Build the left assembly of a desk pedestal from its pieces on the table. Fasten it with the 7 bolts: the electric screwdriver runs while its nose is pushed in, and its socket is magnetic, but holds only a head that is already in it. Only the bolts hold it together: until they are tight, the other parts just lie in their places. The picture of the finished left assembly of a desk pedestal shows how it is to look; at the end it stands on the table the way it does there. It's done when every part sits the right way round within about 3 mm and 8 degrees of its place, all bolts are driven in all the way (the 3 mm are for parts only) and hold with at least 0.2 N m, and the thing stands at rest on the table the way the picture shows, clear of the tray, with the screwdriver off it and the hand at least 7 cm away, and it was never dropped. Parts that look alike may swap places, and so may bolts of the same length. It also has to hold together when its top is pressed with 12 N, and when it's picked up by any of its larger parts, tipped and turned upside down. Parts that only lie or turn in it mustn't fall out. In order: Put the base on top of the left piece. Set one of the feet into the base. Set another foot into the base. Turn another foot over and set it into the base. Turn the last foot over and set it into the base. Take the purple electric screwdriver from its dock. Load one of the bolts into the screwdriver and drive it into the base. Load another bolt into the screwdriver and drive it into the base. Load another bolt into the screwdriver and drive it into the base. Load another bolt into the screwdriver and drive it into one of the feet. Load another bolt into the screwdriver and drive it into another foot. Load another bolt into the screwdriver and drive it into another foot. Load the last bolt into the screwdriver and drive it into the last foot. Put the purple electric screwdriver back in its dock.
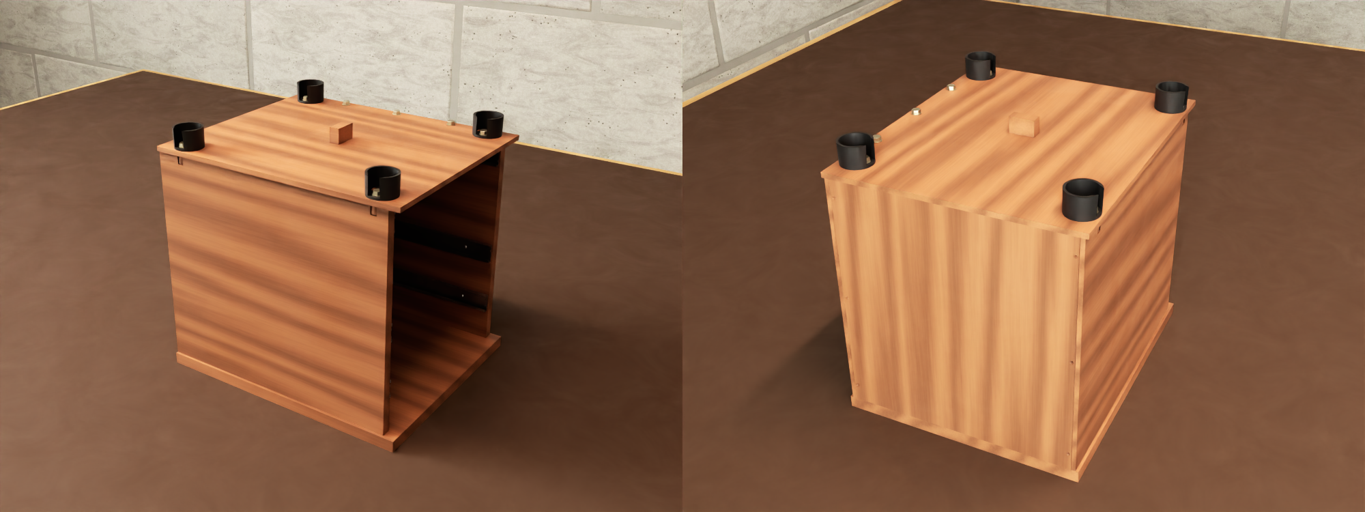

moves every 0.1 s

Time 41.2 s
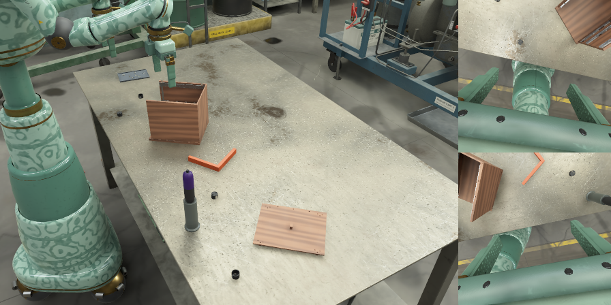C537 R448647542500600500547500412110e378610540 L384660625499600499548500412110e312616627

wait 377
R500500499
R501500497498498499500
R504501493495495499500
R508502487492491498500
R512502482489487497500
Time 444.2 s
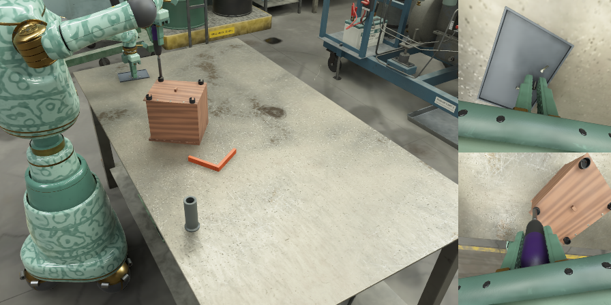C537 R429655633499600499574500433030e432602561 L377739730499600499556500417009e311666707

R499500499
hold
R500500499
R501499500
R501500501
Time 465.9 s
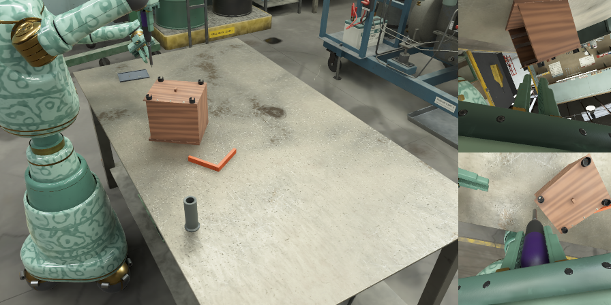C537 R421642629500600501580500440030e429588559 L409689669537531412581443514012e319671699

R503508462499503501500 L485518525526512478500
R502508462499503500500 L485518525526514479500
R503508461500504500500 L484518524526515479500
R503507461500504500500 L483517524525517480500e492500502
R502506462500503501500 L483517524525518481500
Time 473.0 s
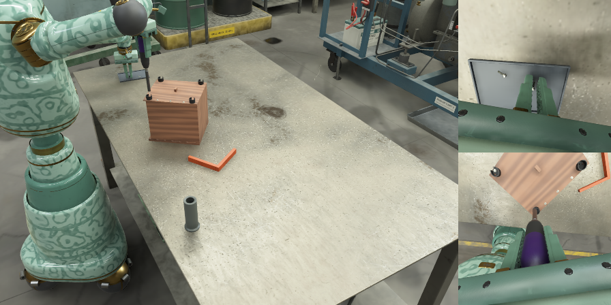C537 R423652596500600500574500433030e432594524 L371739730500600501402500481009e306674698

R498504499
R499504499
R500504499
R500505499
R499505500
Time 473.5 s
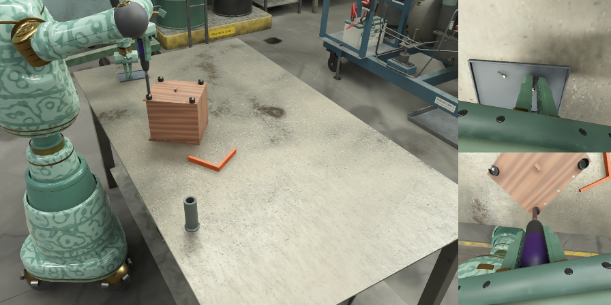C537 R423655595500600500574500433030e433595524 L371739729500600501402500481009e306674698

R499504500
R500504500
R500505500
R500505500
R500504500
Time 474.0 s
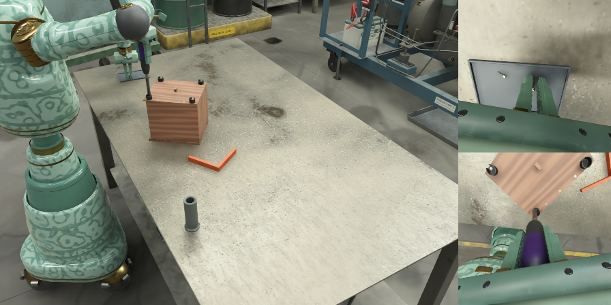C537 R423657596500600500574500433030e433597524 L371739729500600501402500481009e306674698

R500499500
hold
hold
hold
R499499500
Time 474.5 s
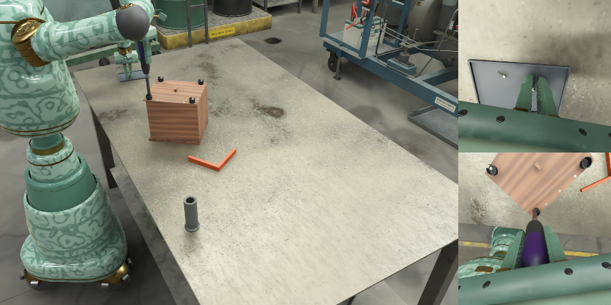C537 R423657596500600500574500433030e433597524 L371739729500600501402500481009e306675698

hold
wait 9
R500500500
R500502500 L499500500
R500504500 L499501500
R500506499
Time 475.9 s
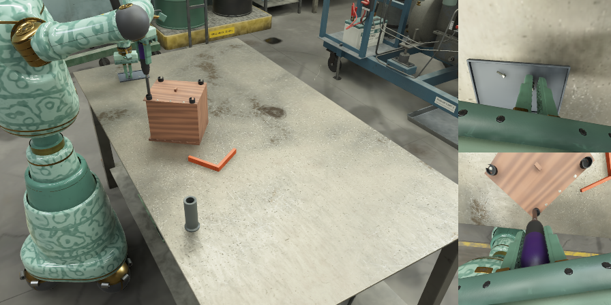C537 R423658596500600500574500433030e433597524 L370739730500600501402500481009e306674698

R500506499 L500500500500500500497
hold
L500499500500500500497
hold
L500500500
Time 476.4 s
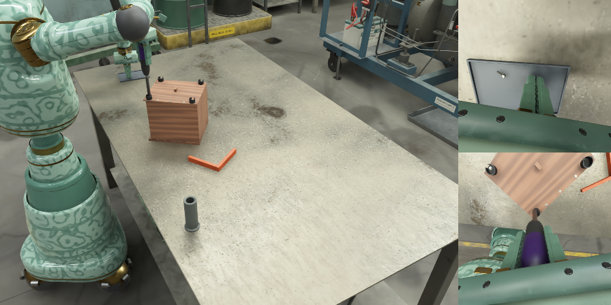C537 R423658596500600500574500433030e433598524 L370739730500600501402500481002e306674698

L500500500500500500509
R499504500
hold
hold
hold
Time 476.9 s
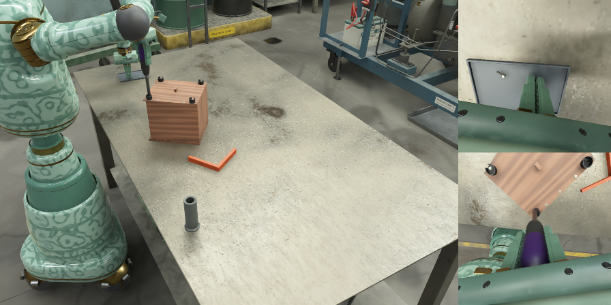C537 R422658596500600500574500433030e433597524 L370739730500600501402500481002e306675698

L500495500500499500500
L500486499499497500500
R500504500 L503480495496491499500
L509479486490480497500
L514481478486471497500
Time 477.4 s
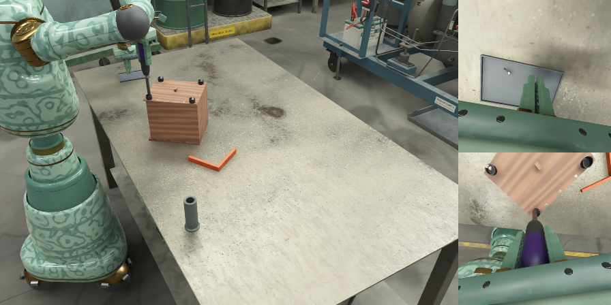C537 R422659596500600500574500433030e434598524 L373731726504600492408500461002e305673699

L518483472484467499500
L519485469483466500500
L518484468481466502500
L517484468480467503500
L517483468480467505500
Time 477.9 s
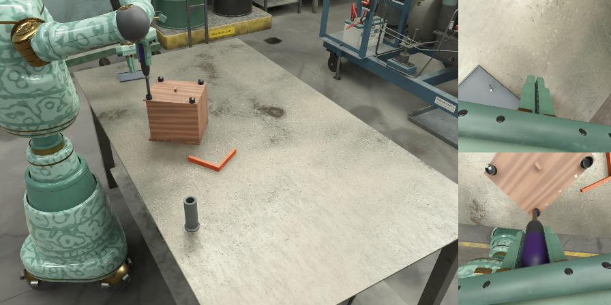C537 R422659596500600500574500433030e434598524 L382723710514593467446479419002e308673699

L518483467480468507500e506501498
L519483467479469509500
L520483468478470510500
L519483468477471511500
L518482468476472513500
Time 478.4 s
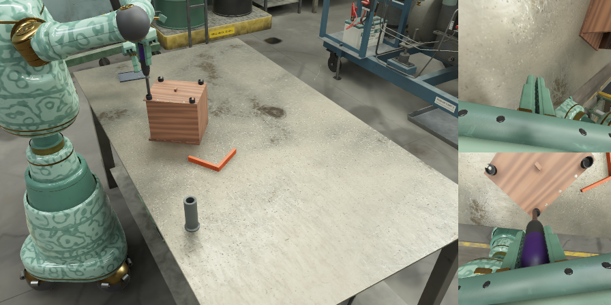C537 R422659596500600500574500433030e434598524 L391714693523579443500442419002e311673699

L517483468476473514500
R499504499 L518483470476475516500
L518483470475476517500e508504495
R500504500 L518481471474477518500
L517481470474479519500
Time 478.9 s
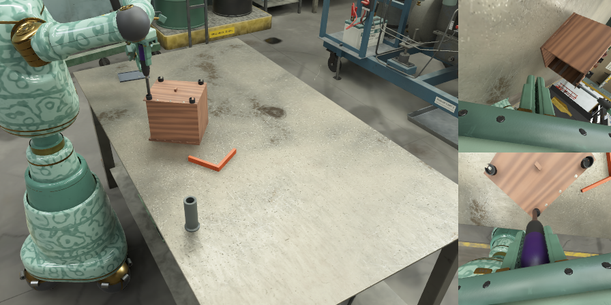C537 R422659596500600500574500433030e434598524 L401705677531558425550422461002e314675697

L517481471474481521500
L517481472474483522500
L518481472473484522500
L518481471473486523500
L517481470473488524500e511506489
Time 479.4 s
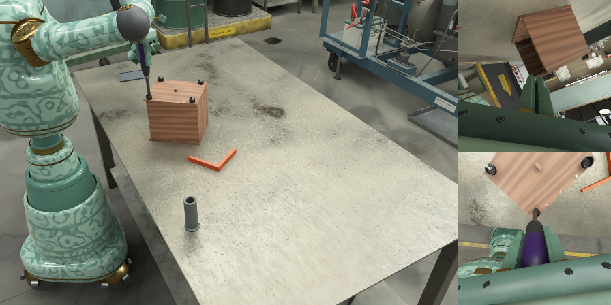C537 R422659596500600500574500433030e434598524 L410695663536532412582444514002e318675695

R500504500 L517481470472490524500
L516482471473492524500
L516482473474494523500
L514484477478496520500
L510489483483497515500
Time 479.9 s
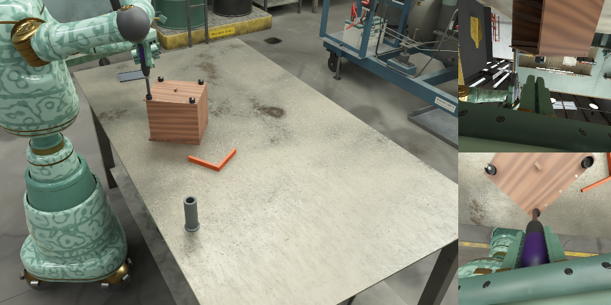C537 R423659596500600500574500433030e434598525 L418686649538507408592493538002e325678689

L506493489489498510500
hold
hold
hold
hold
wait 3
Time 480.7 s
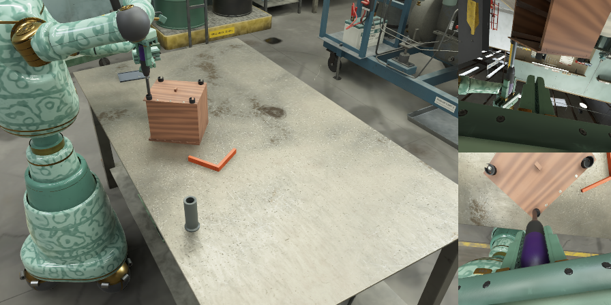C537 R423659596500600500574500433030e434598524 L419685647540503408592501540002e325678688

R500497500
R500471500
R499450499
R498458499
R498483499
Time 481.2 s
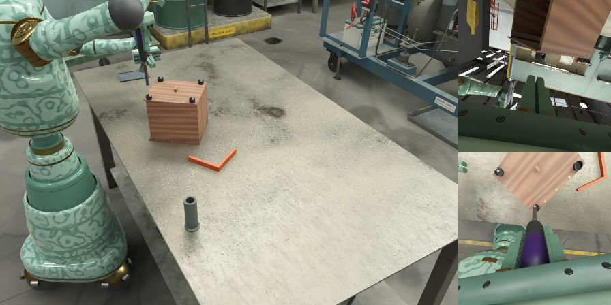C537 R422645595500600500574500433030e431590523 L419685647540503408592501540002e325678688

hold
hold
hold
hold
R499498500
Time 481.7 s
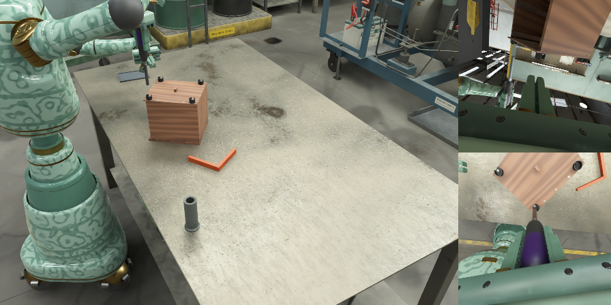C537 R422645595500600500574500433030e431589523 L419685647540503408592501540002e325678688

hold
hold
hold
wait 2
R499499504
R499498512
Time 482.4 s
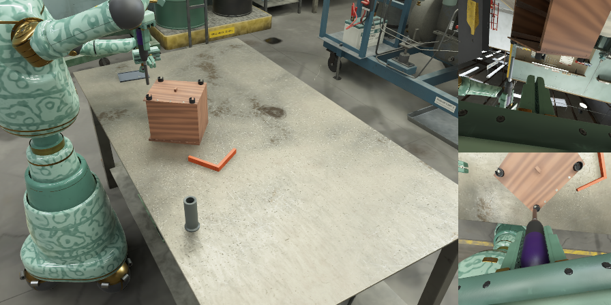C537 R422645597500600500574500433030e431589524 L419685647540503408592501540002e325678688

R498497523
R498497534
R499497541
R499495546
R497494548
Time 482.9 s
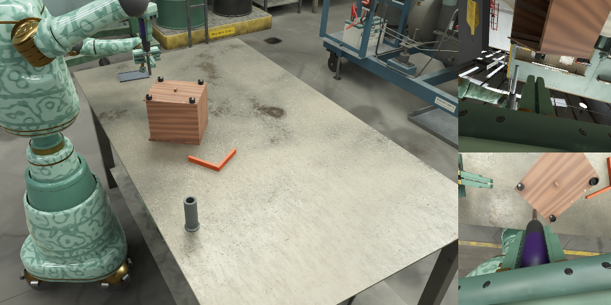C537 R422643616499600499574500433030e431587542 L419685647540503408592501540002e325678688

R496494549
R496496548
R496497548
R496497546
R497496542
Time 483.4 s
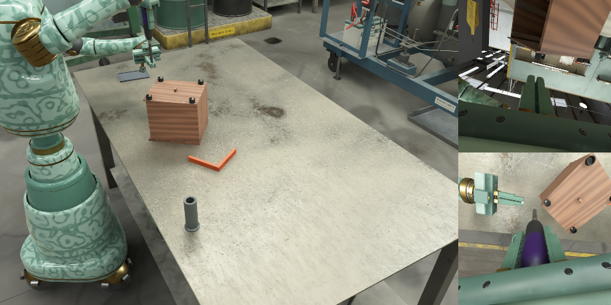C537 R420642641499600499574500433030e425587566 L419685647540503408592501540002e325678688

R498495535
R499496526
R499498516
hold
R500499501
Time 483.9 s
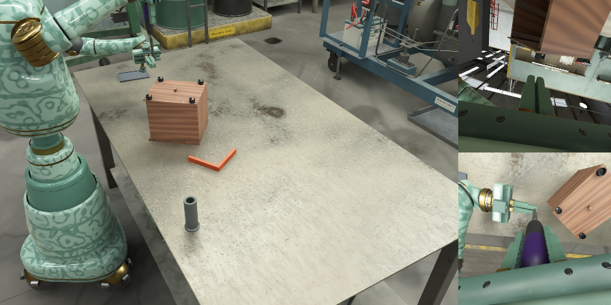C537 R420641650500600500574500433030e420588578 L419685647540503408592501540002e325678688

hold
hold
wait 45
L500498500
L500497501
L501495502
